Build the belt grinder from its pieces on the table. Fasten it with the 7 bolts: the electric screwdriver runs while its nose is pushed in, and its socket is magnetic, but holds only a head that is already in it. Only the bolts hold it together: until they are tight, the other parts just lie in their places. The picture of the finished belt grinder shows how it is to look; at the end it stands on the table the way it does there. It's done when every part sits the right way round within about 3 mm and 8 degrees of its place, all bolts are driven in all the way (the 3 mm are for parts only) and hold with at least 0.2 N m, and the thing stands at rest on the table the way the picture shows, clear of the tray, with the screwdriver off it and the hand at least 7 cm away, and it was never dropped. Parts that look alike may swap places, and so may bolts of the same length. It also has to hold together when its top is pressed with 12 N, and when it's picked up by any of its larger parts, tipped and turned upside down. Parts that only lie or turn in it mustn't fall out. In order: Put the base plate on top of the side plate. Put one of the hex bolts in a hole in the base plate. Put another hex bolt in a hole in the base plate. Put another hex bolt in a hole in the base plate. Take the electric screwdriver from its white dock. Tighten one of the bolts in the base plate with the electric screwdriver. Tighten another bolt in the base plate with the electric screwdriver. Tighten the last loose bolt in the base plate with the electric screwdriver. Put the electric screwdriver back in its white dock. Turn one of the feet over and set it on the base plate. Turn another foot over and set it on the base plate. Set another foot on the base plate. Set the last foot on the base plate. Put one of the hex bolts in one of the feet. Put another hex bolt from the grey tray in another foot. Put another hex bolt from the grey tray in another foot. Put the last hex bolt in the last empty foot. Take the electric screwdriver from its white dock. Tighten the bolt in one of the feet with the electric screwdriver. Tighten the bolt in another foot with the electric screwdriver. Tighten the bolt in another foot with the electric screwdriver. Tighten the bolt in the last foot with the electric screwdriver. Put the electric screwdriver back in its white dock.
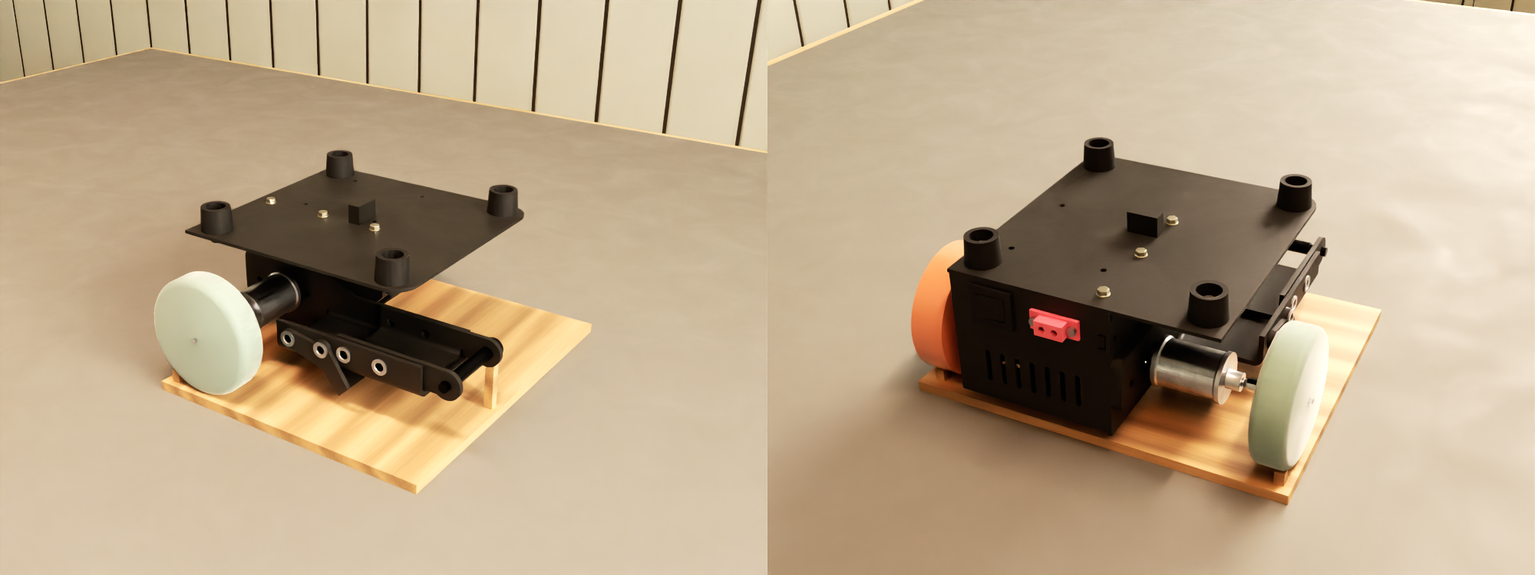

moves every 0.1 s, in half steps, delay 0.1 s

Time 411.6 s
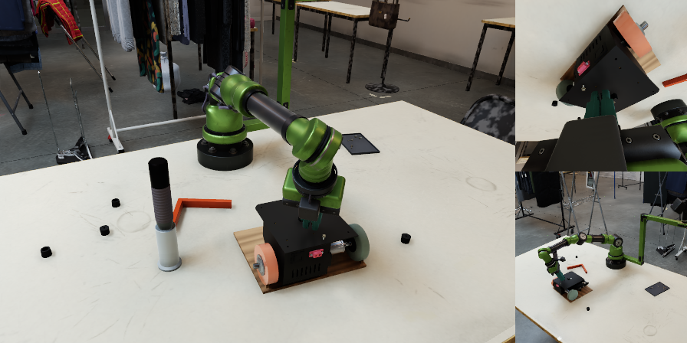C529 R527613403510590542404497529006e489564450

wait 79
R503502504
R503504506
R501506508
R501508508
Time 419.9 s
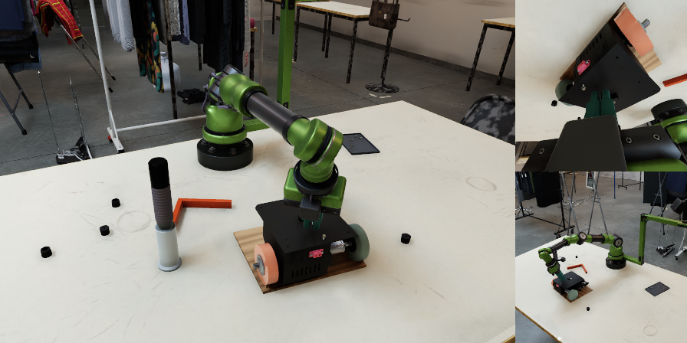C529 R527614404510590542404497529006e488564450

R501506506
R503502504
R500500502
hold
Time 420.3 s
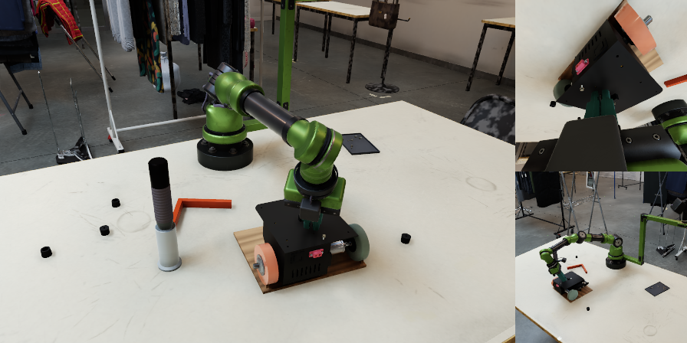C529 R528615405510590542404497529006e486562450

hold
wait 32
R500502500
R498504500
R498506500
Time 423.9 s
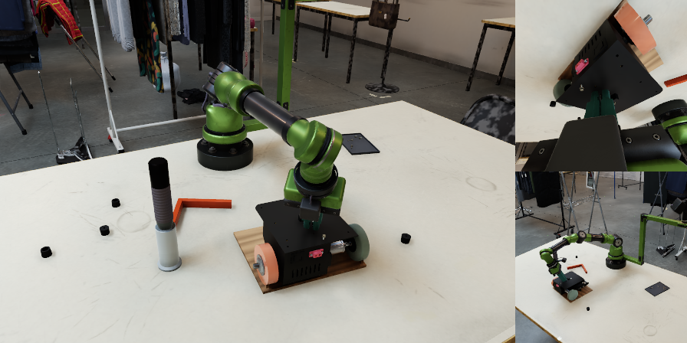C529 R528615405510590542404497529006e485562450

R500504500
R502504500
hold
hold
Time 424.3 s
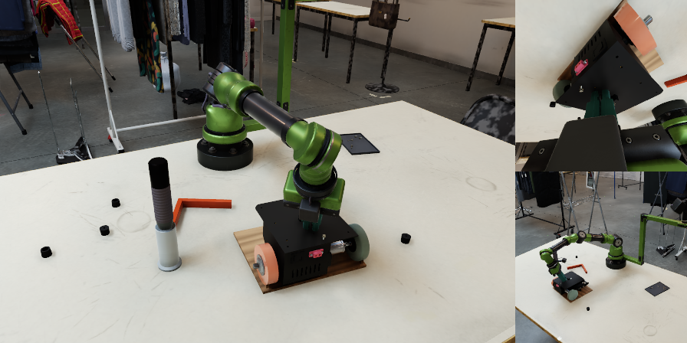C529 R527615405510590542404497529006e485562450

hold
hold
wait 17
R502506498
R504506497
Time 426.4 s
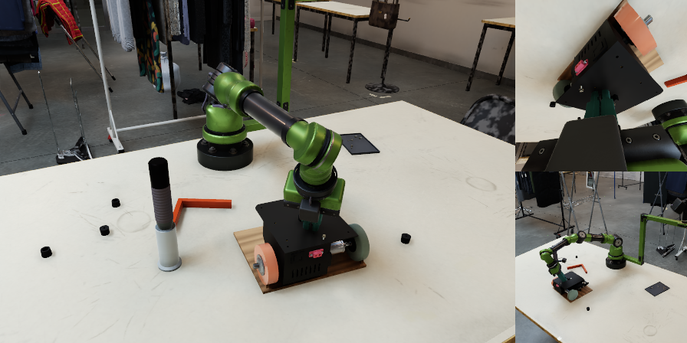C529 R527615405510590542404497529006e485563450

hold
hold
hold
hold
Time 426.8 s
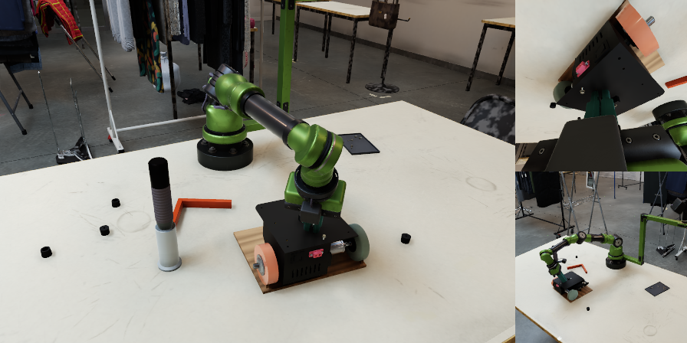C529 R528616405510590542404497529006e486563450

hold
hold
hold
hold
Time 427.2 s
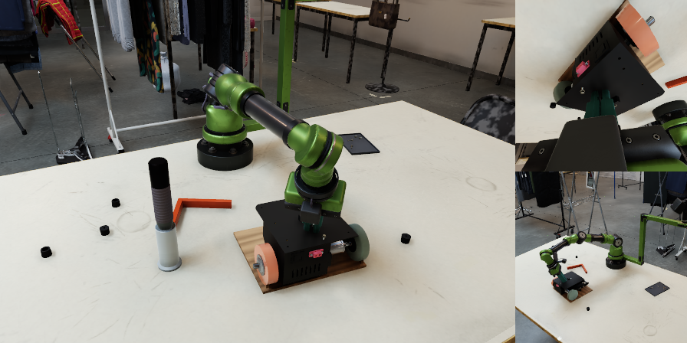C529 R528616405510590542404497529006e486563450

hold
hold
hold
hold
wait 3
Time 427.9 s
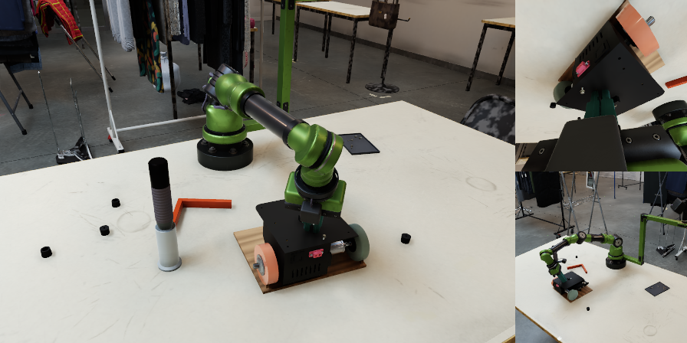C529 R528616405510590542404497529006e486563450

hold
hold
hold
hold
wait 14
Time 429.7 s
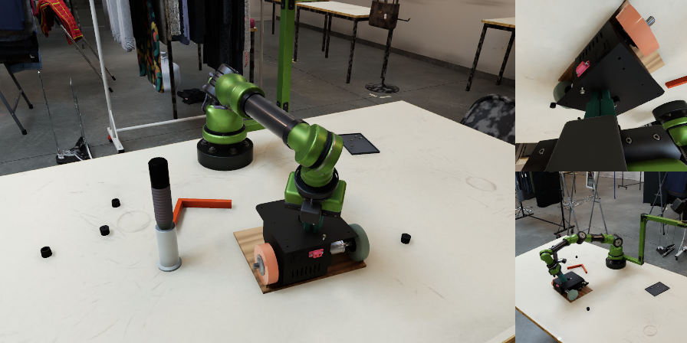C529 R528616405510590542404497529006e486563450

hold
hold
hold
hold
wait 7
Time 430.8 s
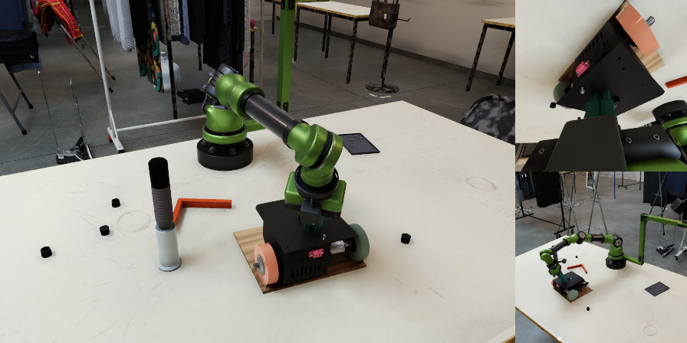C529 R528616405510590542404497529006e486563450

hold
hold
hold
hold
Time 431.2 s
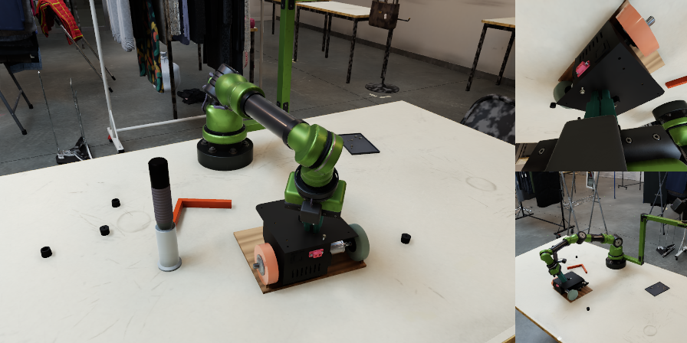C529 R528616405510590542404497529006e486563450

R500498500500500500514
R500498500500500500505
hold
hold
hold
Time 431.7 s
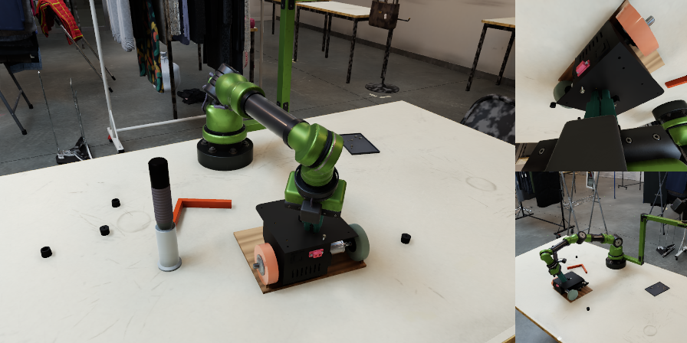C529 R528616405509590542404497529006e486563450

hold
hold
hold
hold
